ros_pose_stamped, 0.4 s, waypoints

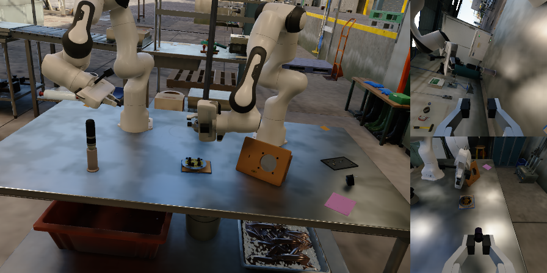R 507 -322 1049, -1 90 -44, 100 1 0, 10. L 408 -43 966, -1 -100 -9, -35 8 -93, 24. Camera 1668 51 1460, -91 -2 -40, -6 99 9
right_pose: {position: {x: 0.5067, y: -0.3223, z: 1.0490}, orientation: {x: -0.596, y: -0.604, z: -0.374, w: 0.376}}
right_gripper: {position: 0.0102}
left_pose: {position: {x: 0.4080, y: -0.0425, z: 0.9657}, orientation: {x: 0.127, y: -0.726, z: 0.665, w: 0.121}}
left_gripper: {position: 0.0240}

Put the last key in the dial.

right_pose: {position: {x: 0.4622, y: -0.1870, z: 1.0256}, orientation: {x: -0.605, y: -0.469, z: -0.390, w: 0.511}}
right_gripper: {position: 0.0002}
left_pose: {position: {x: 0.4079, y: -0.0426, z: 0.9658}, orientation: {x: 0.127, y: -0.726, z: 0.665, w: 0.121}}
